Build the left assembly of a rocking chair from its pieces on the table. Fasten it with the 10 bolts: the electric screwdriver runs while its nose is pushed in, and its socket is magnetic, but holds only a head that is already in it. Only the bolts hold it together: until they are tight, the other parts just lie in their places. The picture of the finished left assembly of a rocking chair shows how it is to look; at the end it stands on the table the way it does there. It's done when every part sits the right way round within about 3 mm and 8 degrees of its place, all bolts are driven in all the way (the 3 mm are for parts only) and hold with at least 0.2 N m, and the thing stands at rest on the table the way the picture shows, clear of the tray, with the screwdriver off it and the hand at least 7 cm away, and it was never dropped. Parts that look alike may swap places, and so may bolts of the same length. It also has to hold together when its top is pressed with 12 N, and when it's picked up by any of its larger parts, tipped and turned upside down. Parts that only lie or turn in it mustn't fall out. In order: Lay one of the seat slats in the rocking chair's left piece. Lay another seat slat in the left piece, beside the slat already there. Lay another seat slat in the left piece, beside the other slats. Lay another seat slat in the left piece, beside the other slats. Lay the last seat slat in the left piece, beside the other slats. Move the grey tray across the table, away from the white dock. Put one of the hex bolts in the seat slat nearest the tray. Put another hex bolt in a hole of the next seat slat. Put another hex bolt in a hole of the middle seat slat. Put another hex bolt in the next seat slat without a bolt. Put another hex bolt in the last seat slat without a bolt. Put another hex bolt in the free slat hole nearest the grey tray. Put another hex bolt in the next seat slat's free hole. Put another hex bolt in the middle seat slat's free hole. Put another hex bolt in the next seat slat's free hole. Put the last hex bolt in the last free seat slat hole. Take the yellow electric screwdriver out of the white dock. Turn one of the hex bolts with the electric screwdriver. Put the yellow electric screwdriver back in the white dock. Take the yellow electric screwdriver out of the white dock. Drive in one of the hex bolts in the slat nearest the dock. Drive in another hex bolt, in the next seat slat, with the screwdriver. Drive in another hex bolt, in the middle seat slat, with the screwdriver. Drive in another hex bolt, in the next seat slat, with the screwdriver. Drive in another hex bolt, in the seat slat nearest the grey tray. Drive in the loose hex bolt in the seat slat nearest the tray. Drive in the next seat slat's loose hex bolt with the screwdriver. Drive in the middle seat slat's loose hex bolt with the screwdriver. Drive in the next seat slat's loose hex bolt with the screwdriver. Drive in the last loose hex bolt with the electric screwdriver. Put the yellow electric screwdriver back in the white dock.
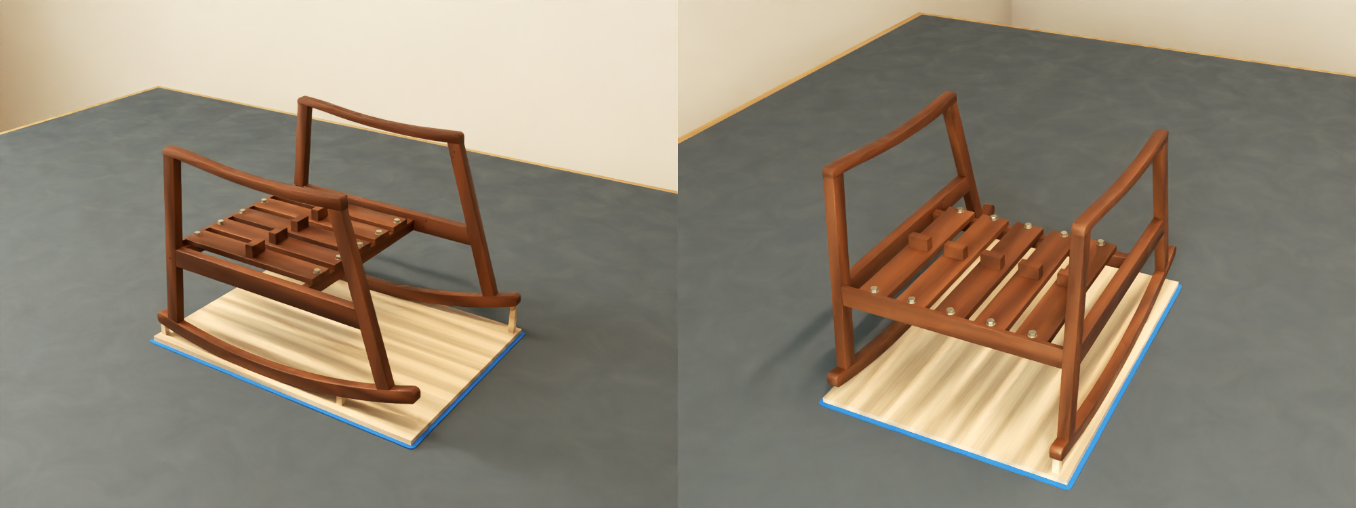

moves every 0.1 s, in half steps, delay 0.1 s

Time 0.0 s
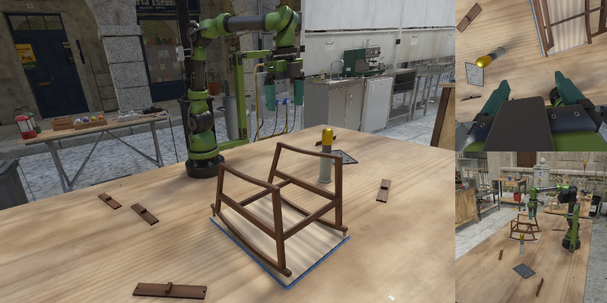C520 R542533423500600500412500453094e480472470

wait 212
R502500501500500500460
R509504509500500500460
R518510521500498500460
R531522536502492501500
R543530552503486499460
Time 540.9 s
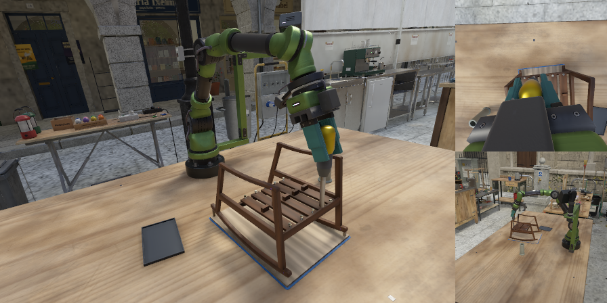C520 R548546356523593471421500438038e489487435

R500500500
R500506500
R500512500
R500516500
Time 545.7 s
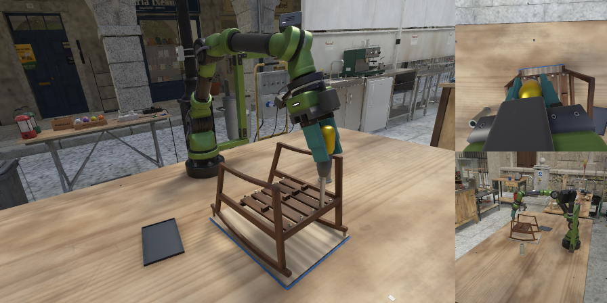C520 R548546356523593471421500438038e489487435

R489460490500500500500
R482446486
R481462485
R482478486
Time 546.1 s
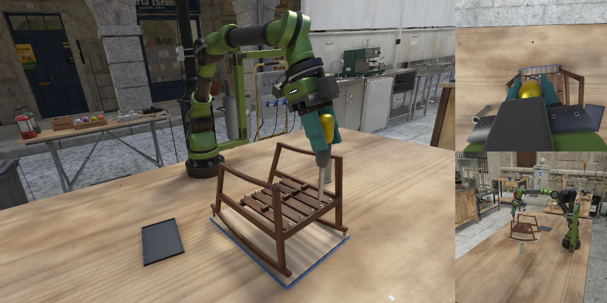C520 R546538354523593471421501438038e489488434

R485490490
R488498494
R491502495
R495502497
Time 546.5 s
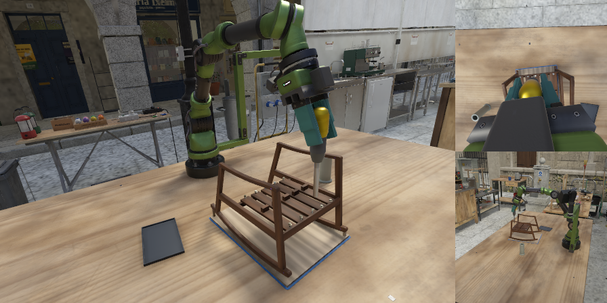C520 R542537352523593471421500438038e488488434

hold
hold
hold
hold
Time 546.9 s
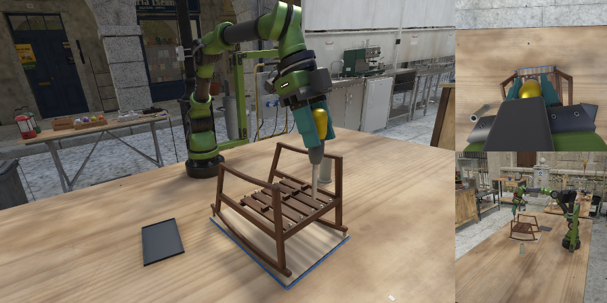C520 R542537351523593471421500438038e488488434

hold
hold
hold
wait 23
R499502502
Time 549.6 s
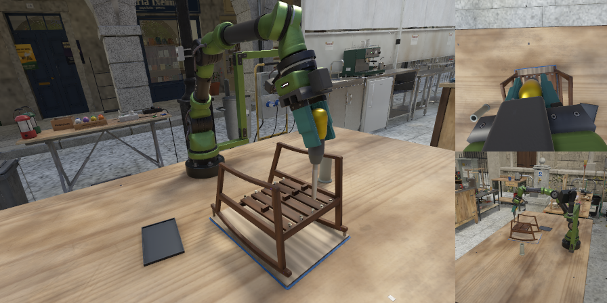C520 R542537351523593471421500438038e488488434

R504506505
R508514506
R511524506
R507528504
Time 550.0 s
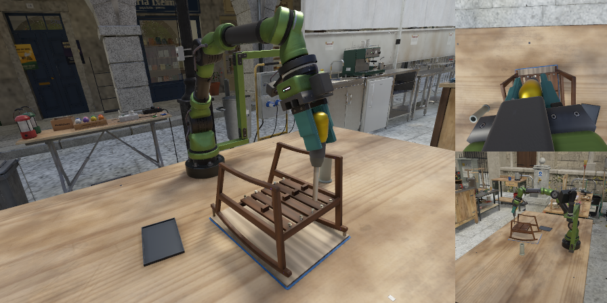C520 R543540352523593471421500438038e488488434

R504522502
R500514500
R498508499
R496504498
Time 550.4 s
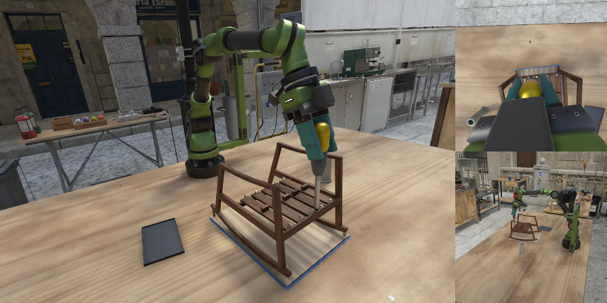C520 R544544352523593471421500438038e488488434

R495502497
R495500497
R495500497
R496500498
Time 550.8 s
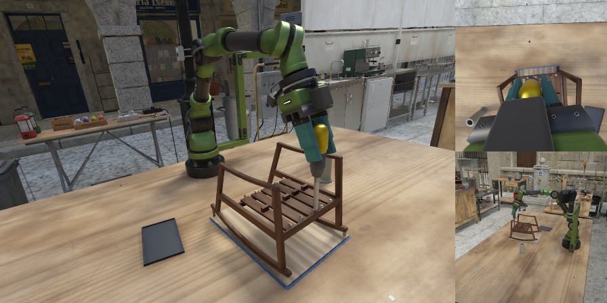C520 R543544352524593471421501438038e488488434

R498498499
R500494500
R500488500
R498480499
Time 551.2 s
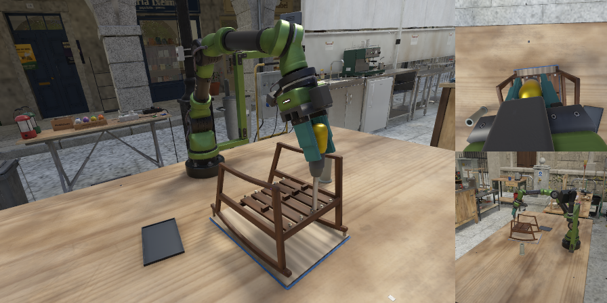C520 R543543352523593471421500438038e488488434

R496468495
R494464495
R493476496
R496490498
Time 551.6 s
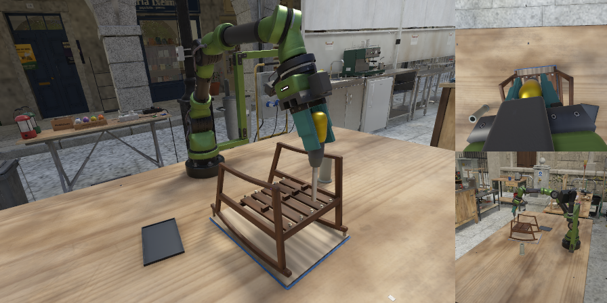C520 R541538351523593471421500438038e488488434

R498496499
hold
hold
hold
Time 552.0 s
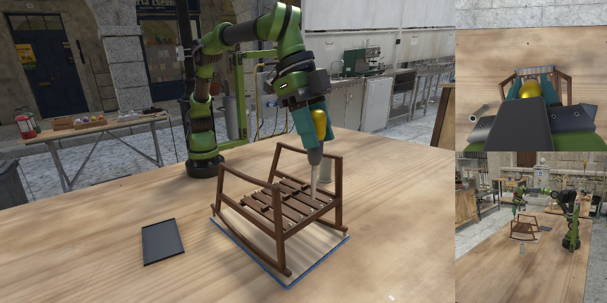C520 R541537351523593471421500438038e488488434

hold
hold
hold
hold
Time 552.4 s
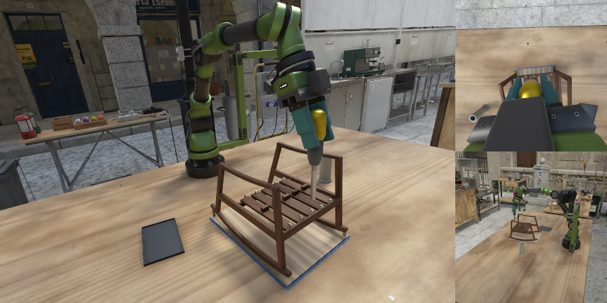C520 R541537351523593471421500438038e488488434

hold
R500498500
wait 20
R500500500
R499508502
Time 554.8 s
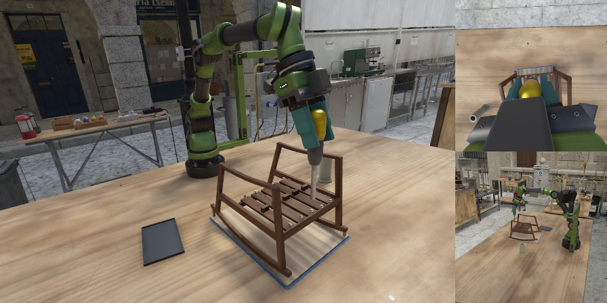C520 R541537351523593471421500438038e488488434

R499518502
R498520499
R498518499
R497514501
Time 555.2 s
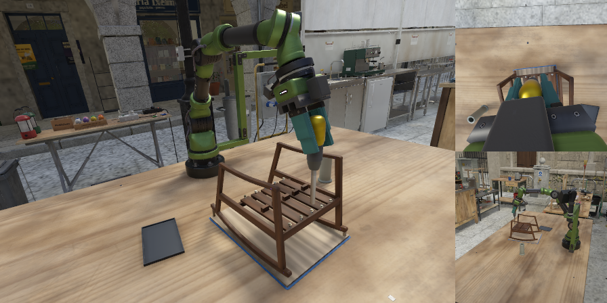C520 R541541351523593471421500438038e487488434

R499510502
R499508502
R500506500
R500504500
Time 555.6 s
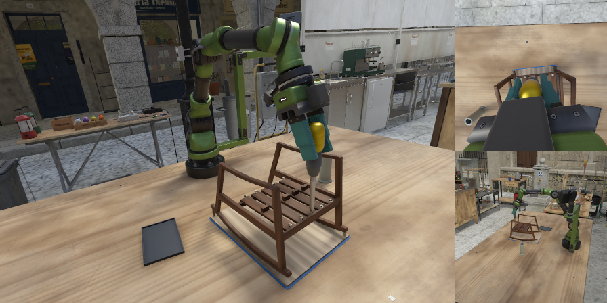C520 R541544351523593471421500438038e487488434

R500504500
hold
R500500500502500501500
hold
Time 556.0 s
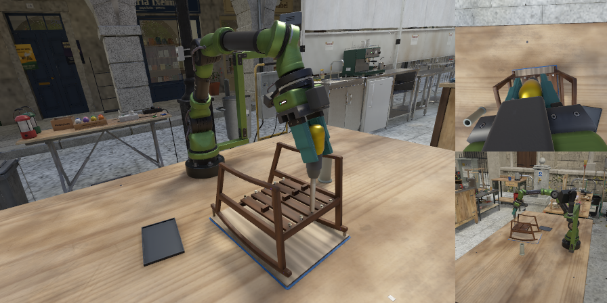C520 R541544351523593471421500438038e487488434

R501498498
hold
R500498500
hold
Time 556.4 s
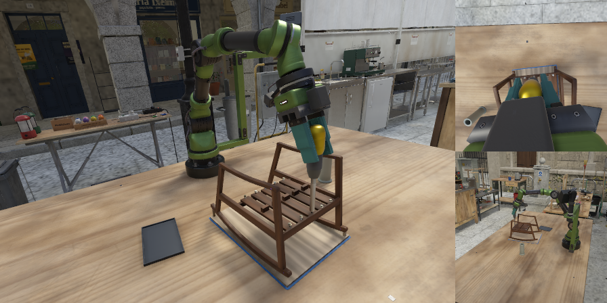C520 R541544351523593472421501438038e487488433

hold
hold
hold
hold
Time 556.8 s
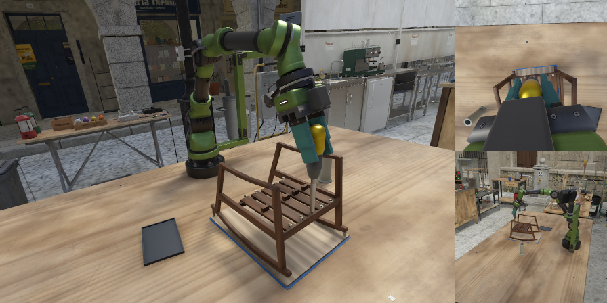C520 R541544351523593472421501438038e487488433

R500500500
R500502500
R500506500
R499512502
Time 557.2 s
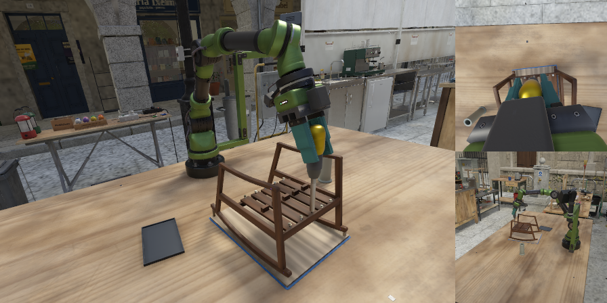C520 R541544351523593471421500438038e487488433

R499514502
R500514500
R500514500
R500514500
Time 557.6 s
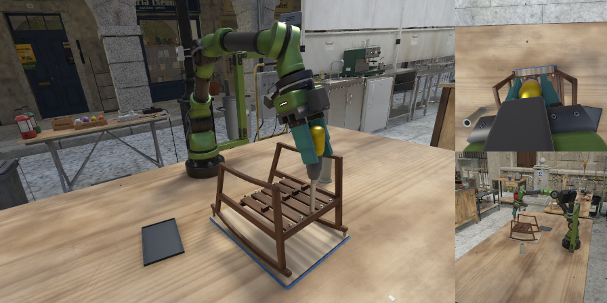C520 R541545351523593471421500438038e487488433

hold
hold
hold
hold
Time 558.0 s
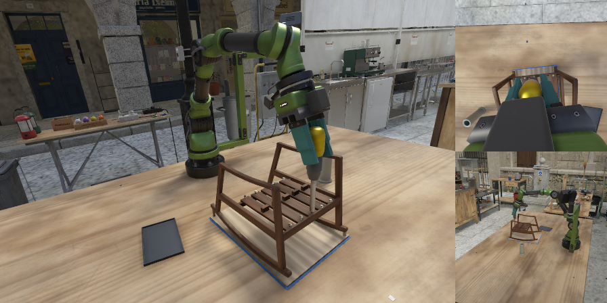C520 R541545351523593471421500438038e487488433

R500514500
hold
hold
hold
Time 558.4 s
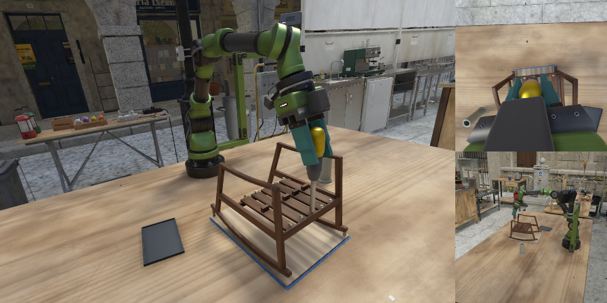C520 R541545351523593471421500438038e487488433

hold
R502512501
hold
R500514500
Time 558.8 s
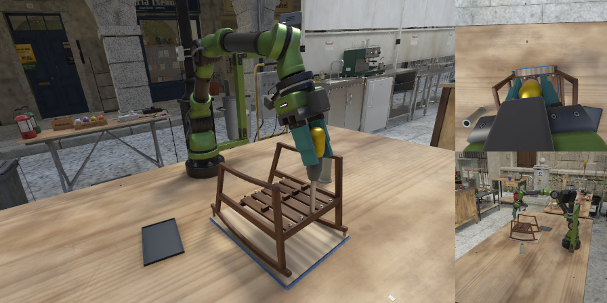C520 R541546351523593471421500438038e487488433

hold
hold
R499512502
hold
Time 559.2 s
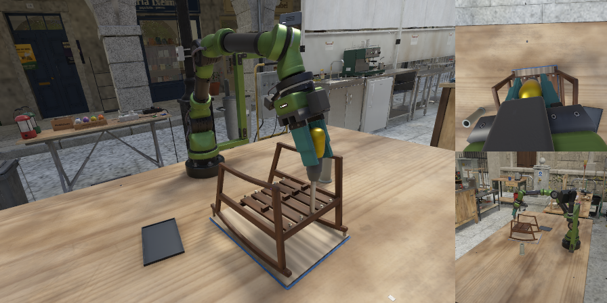C520 R541546351523593471421500438038e487488433

hold
hold
R500514500
hold
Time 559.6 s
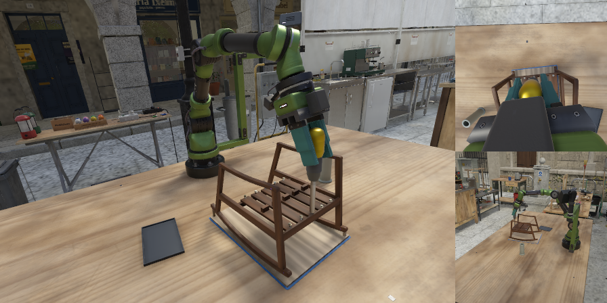C520 R541546351523593471421500438038e487488433

hold
hold
hold
hold
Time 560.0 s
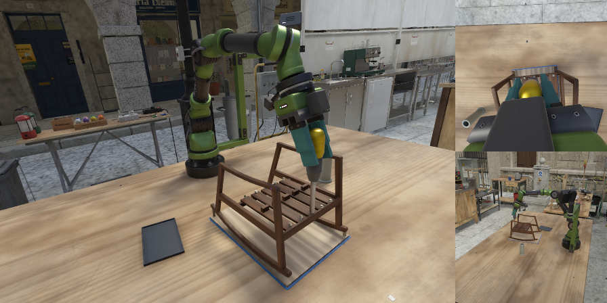C520 R541546351523593471421500438038e487488433

hold
hold
R500512500
R500514500
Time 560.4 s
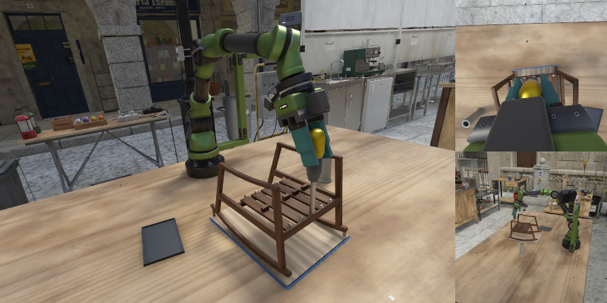C520 R541546351523593471421500438038e487488433

hold
R500514500
R500514500
R500514500
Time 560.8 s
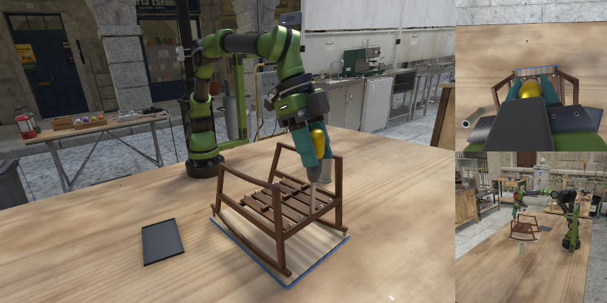C520 R541546351523593471422500438038e487488433

hold
R500508500
R500504500
R500500500
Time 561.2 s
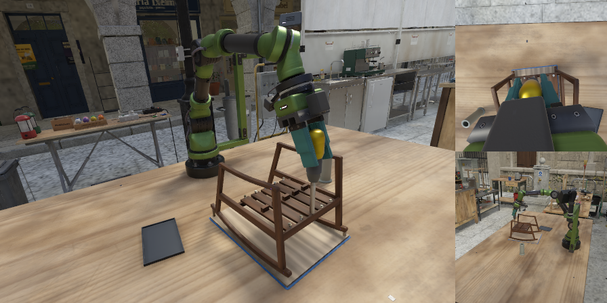C520 R541546351523593471421500438038e487488433

R500500500
R499508502
R499512502
R500516500
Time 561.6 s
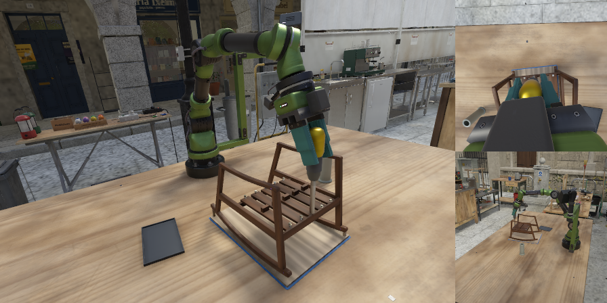C520 R541546351523593471421500438038e487488434

R500518500
R500516500
hold
hold
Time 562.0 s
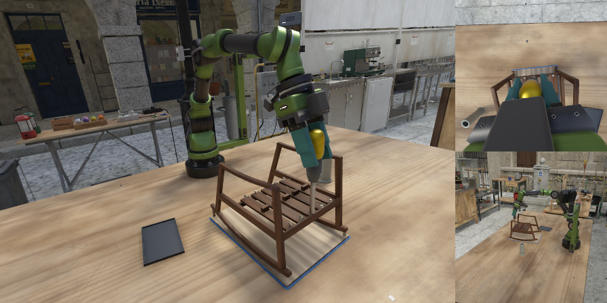C520 R541547351523593471421500438038e487488433

hold
hold
hold
hold
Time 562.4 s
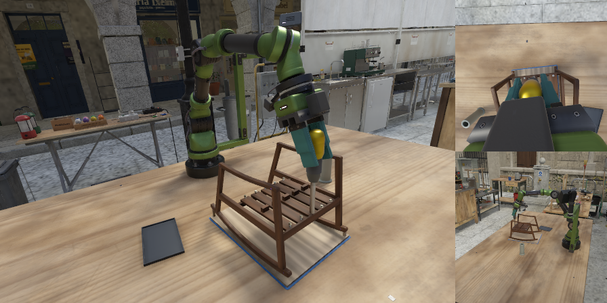C520 R541547351523593471421500438038e487488433

hold
hold
hold
hold
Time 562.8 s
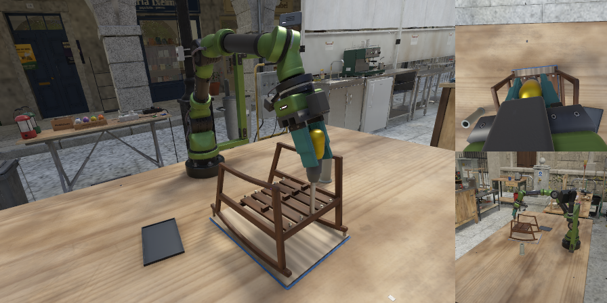C520 R541547351523593471421500438038e487488433

hold
hold
hold
hold
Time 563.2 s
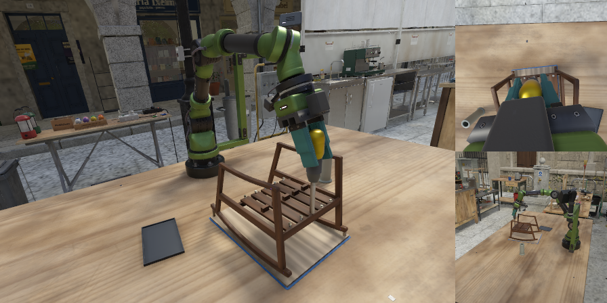C520 R541547351523593471421500438038e487488433

hold
hold
hold
hold
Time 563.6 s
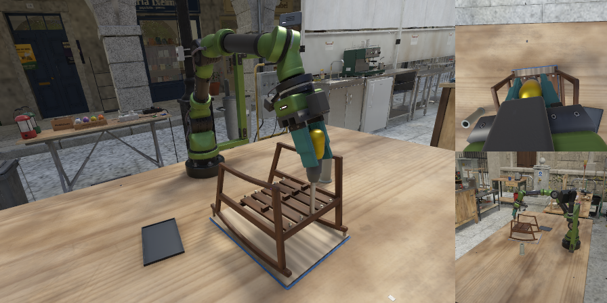C520 R541547351523593471421500438038e487488433

hold
hold
hold
hold
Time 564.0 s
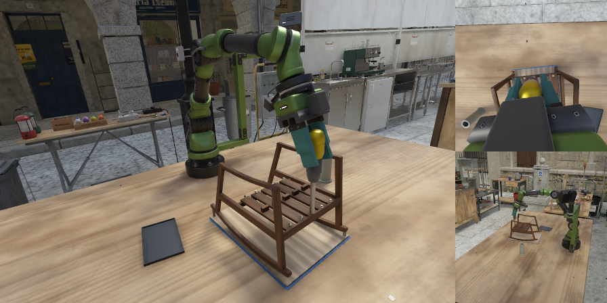C520 R541547351523593471421500438038e487488433

hold
hold
hold
hold
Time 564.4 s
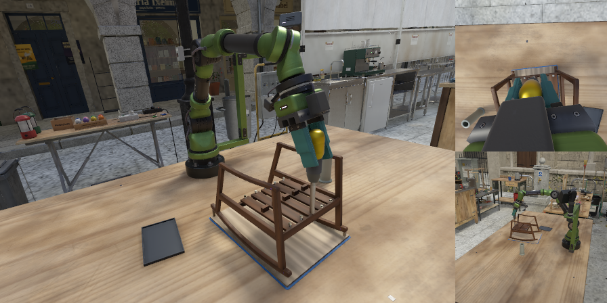C520 R541547351523593471421500438038e487488433

hold
hold
hold
hold
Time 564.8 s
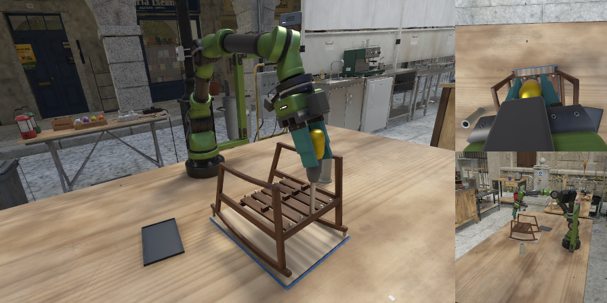C520 R541547351523593471421500438038e487488433

hold
hold
hold
hold
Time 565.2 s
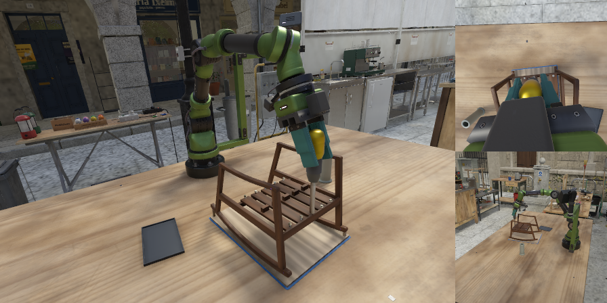C520 R541547351523593471421500438038e487488433

hold
hold
hold
hold
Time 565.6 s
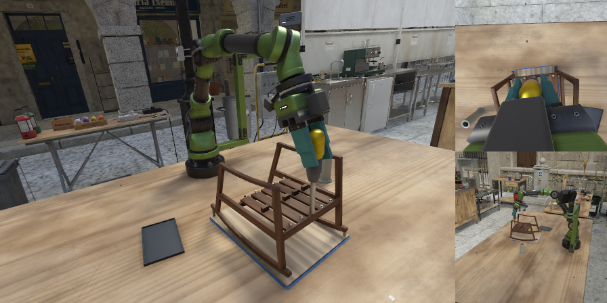C520 R541547351523593471421500438038e487488433

R500512500
R500496500
R498478499
R492464494500500500500
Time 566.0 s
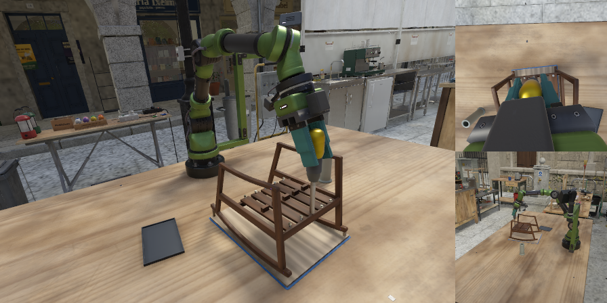C520 R541545351523593471421500438038e487488433

R482448486498500499500
R476460485
R476474485
R483488489
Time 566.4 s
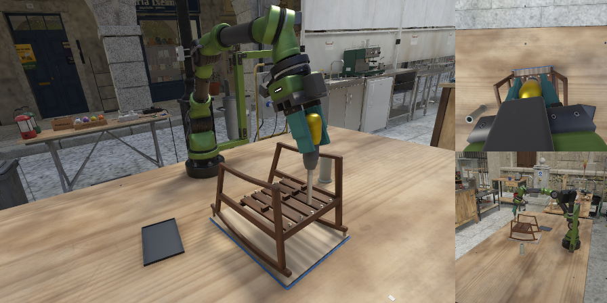C520 R537537348523593471421500438038e486488433

R488498494
R489502494502500501500
R493502496
R496502498
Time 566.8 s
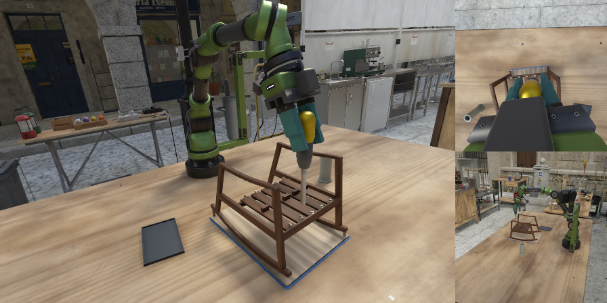C520 R535537347523593472421501438038e485489432

hold
hold
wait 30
R499506502
R499514502
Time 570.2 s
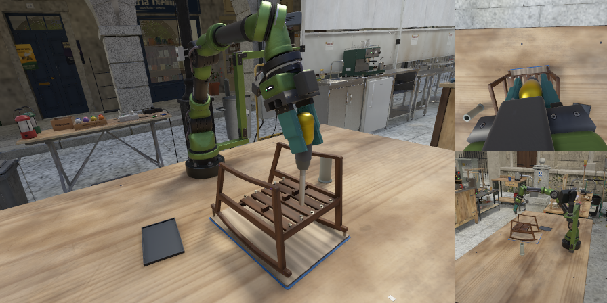C520 R534538347523593472421501438038e485489432

R500518500
R503520499
R500518500
R499512502
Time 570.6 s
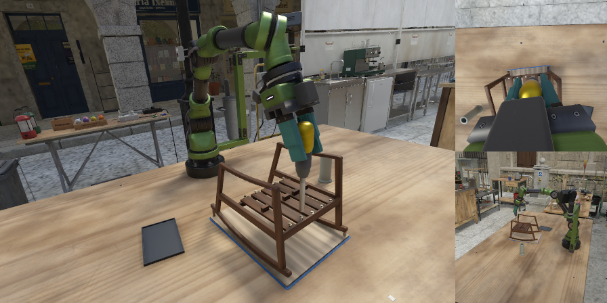C520 R534542347523593472421501438038e485489432

R497506501
R500504500
R500504500
R500506500
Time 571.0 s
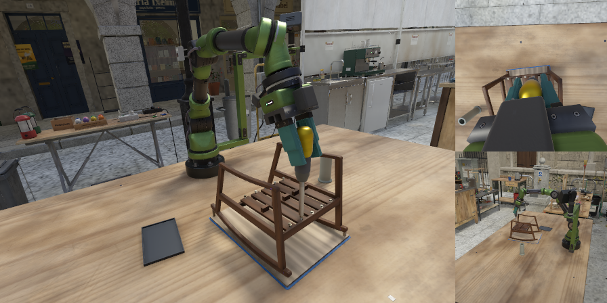C520 R534544347523593472421501438038e485489432

hold
R499504497
R500502496
R501502494
